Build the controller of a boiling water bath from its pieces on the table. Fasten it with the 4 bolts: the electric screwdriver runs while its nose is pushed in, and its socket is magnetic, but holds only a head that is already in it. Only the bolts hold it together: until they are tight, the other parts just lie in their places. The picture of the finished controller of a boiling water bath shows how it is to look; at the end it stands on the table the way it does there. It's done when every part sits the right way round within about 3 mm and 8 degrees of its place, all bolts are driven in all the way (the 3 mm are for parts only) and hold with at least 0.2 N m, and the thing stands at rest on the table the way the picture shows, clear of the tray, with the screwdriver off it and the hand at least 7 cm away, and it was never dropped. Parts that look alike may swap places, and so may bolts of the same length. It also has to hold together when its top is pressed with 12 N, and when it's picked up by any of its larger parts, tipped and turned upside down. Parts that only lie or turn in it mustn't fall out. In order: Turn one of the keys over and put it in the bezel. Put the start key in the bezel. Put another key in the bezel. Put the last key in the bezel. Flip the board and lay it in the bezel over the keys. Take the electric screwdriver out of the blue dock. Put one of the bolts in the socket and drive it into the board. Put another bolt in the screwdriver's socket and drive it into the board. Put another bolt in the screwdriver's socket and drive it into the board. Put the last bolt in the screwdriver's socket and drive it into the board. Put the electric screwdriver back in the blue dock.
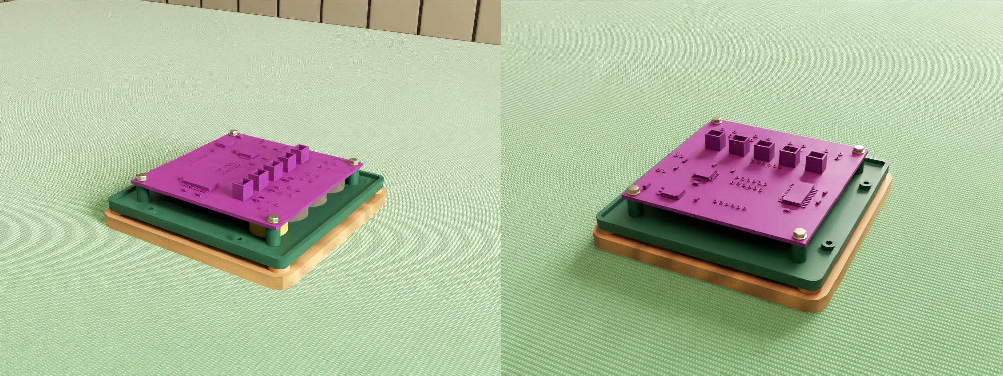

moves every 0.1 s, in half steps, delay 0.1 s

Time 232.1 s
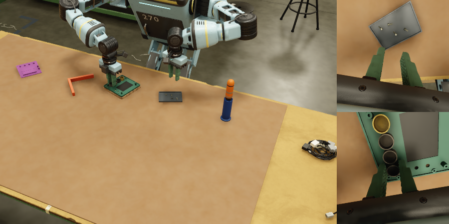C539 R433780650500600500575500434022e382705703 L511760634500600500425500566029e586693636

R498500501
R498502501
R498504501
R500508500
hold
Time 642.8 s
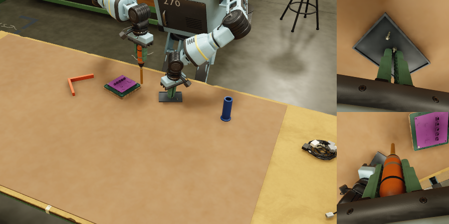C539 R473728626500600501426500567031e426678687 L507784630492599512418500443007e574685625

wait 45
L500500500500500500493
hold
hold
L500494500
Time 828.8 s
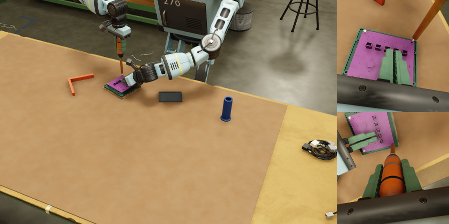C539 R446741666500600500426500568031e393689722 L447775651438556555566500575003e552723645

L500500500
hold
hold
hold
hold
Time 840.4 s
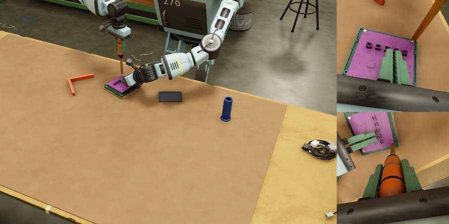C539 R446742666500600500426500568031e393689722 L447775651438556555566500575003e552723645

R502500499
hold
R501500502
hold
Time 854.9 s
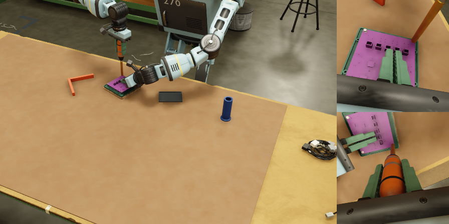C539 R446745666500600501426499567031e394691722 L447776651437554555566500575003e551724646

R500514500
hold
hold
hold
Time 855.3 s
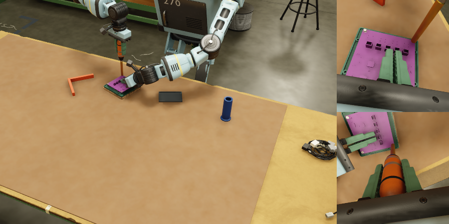C539 R446745666500600500426499567031e394691722 L447776651437554556566500575003e551724646

R498514501
hold
hold
hold
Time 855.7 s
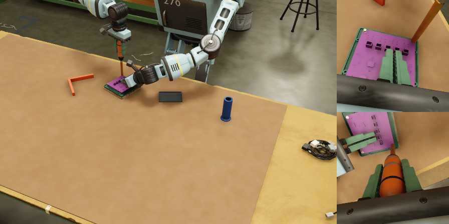C539 R446745666500600500426500567031e394691723 L447776651437554555566500575003e551724646

R498514501
hold
R500514500
R500516500
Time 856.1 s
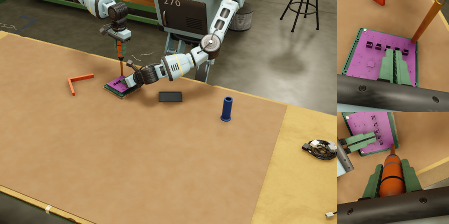C539 R446745666500600500426500567031e394691723 L447776651437554555566500575003e551724646

hold
hold
hold
hold
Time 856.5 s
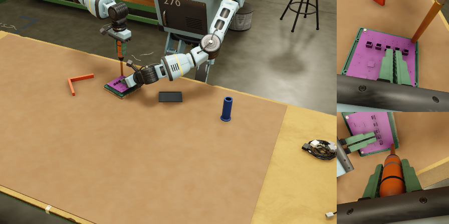C539 R446745666500600500426500567031e394691723 L447776651437554555566500575003e551724646

hold
hold
hold
hold
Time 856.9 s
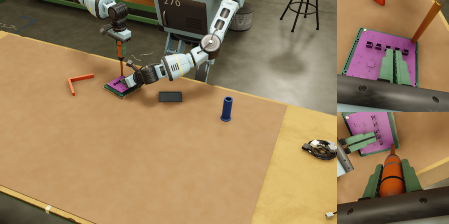C539 R446746666500600500426500567031e394691723 L447776651437554555566500575003e551724646

hold
hold
hold
hold
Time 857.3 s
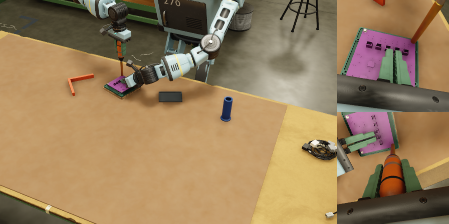C539 R446746666500600500425500566031e394691723 L447776651437554555566500575003e551724646

hold
hold
hold
hold
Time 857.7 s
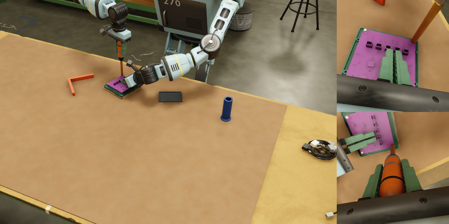C539 R446746666500600501426499567031e394691722 L447776651437554555566500575003e551724646

hold
hold
hold
hold
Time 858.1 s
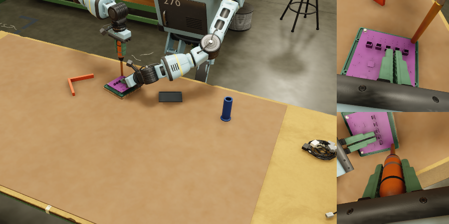C539 R446746666500600500426500567031e394691723 L447776651437554555566500575003e551724646

R498514501
hold
R498512501
hold
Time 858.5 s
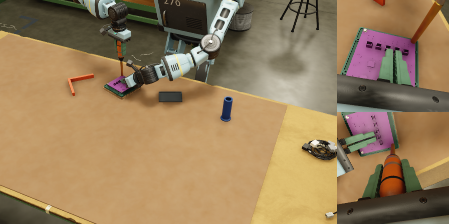C539 R446746666500600500426500567031e394691723 L447776651437554555566500575003e551724646

hold
hold
hold
hold
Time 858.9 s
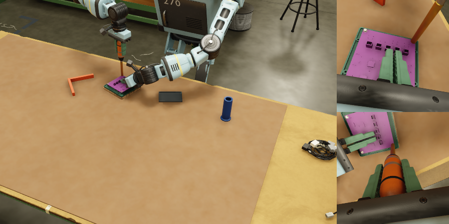C539 R446746666500600500426500567030e394691723 L447776651437554555566500575003e551724646

hold
hold
hold
hold
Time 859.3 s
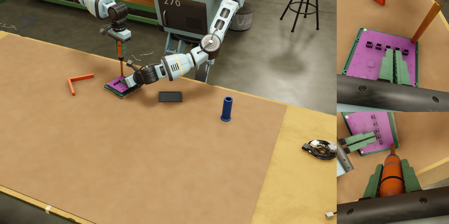C539 R446746666500600500426500567031e394691723 L447776651437554555566500575003e551724646

hold
hold
hold
hold
hold
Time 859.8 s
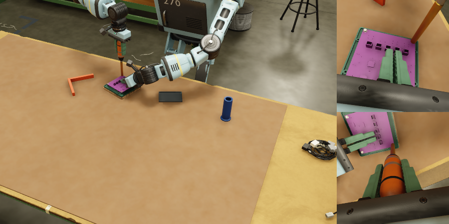C539 R446746666500600500426500567031e394691723 L447776651437554555566500575003e551724646

hold
hold
hold
hold
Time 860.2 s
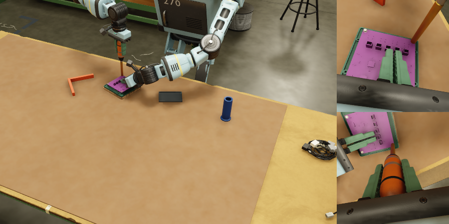C539 R446746666500600501426500567030e394691723 L447776651437554555566500575003e551724646

hold
hold
hold
hold
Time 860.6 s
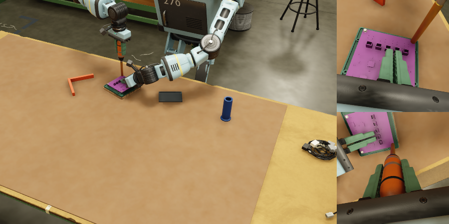C539 R446746666500600500426500567031e394691723 L447776651437554555566500575003e551724646

hold
hold
hold
R497514499
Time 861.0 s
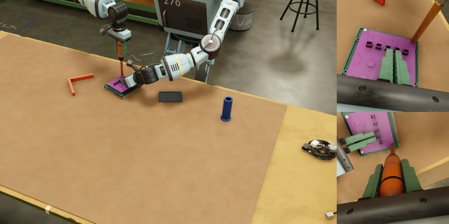C539 R446746666500600501426500567031e394691723 L447776651437554555566500575003e551724646

hold
hold
hold
hold
hold
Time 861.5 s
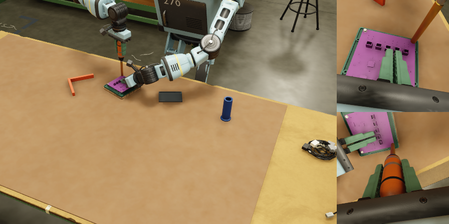C539 R446746666500600501426500567031e394691723 L447776651437554555566500575003e551724646

hold
hold
hold
hold
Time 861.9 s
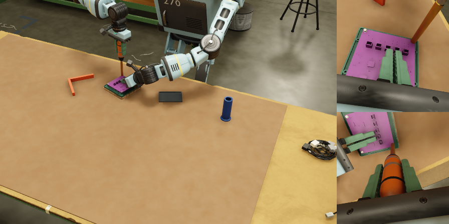C539 R446746666501600501426500567031e394691723 L447776651437554555566500575003e551724646

hold
hold
hold
hold
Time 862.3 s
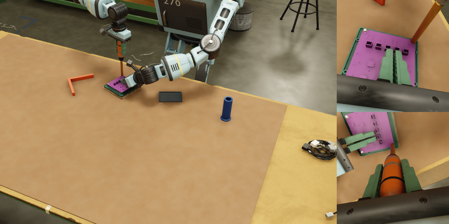C539 R446746666500600501426500567031e394691723 L447776651437554555566500575003e551724646

hold
hold
hold
hold
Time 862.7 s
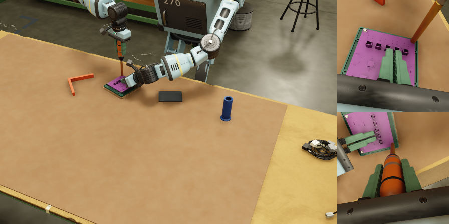C539 R446746666501600501426500567031e394691723 L447776651437554555566500575003e551724646

hold
hold
hold
hold
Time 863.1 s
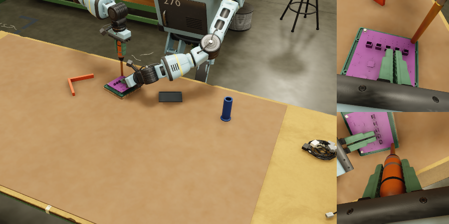C539 R446746666501600501426500567031e394691723 L447776651437554555566500575003e551724646

hold
hold
hold
hold
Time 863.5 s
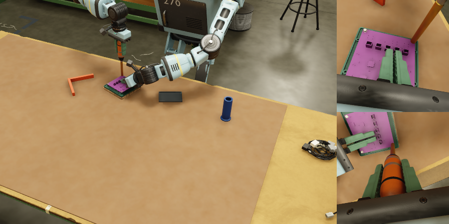C539 R446746666501600501426500567030e394691723 L447776651437554555566500575003e551724646

hold
hold
hold
hold
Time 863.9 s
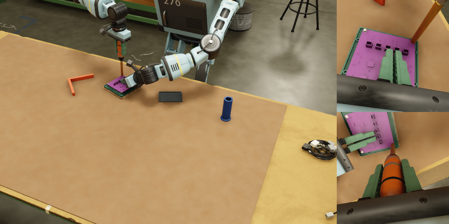C539 R446746666501600501426500567031e394691723 L447776651437554555566500575003e551724646

hold
hold
hold
hold
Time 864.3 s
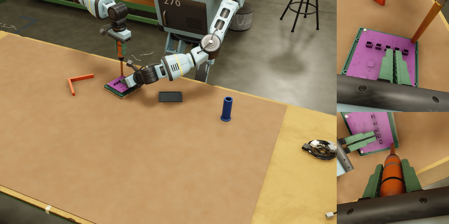C539 R446746666501600501426500567031e394691723 L447776651437554555566500575003e551724646

hold
hold
hold
hold
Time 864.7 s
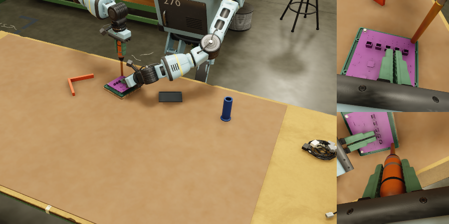C539 R446746666501600501426500567031e394691723 L447776651437554555566500575003e551724646

hold
hold
hold
hold
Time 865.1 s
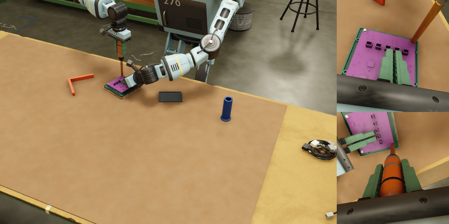C539 R446745666501600501426500567031e394691723 L447776651437554555566500575003e551724646

hold
hold
hold
hold
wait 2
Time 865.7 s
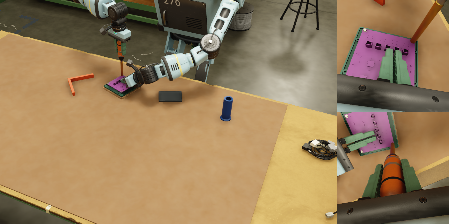C539 R446746666501600501426500567031e394691723 L447776651437554555566500575003e551724646

hold
hold
hold
hold
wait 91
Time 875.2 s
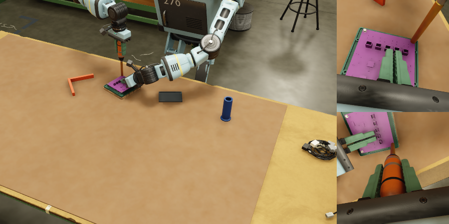C539 R446745666501600501426500567031e394691723 L447776651437554555566500575003e551724646

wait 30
R497512499
R497510499
R497506499 L501514497
R497502499
R497498499
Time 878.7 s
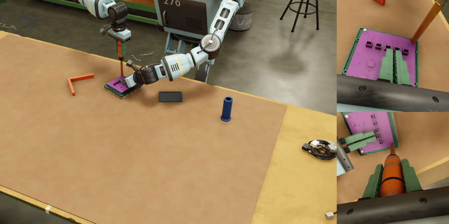C539 R446745666501600501426500567031e394691723 L447776651437554555566500575003e551724646

R497494499
R499490498
R499482498 L503512501
R497470499 L503506501
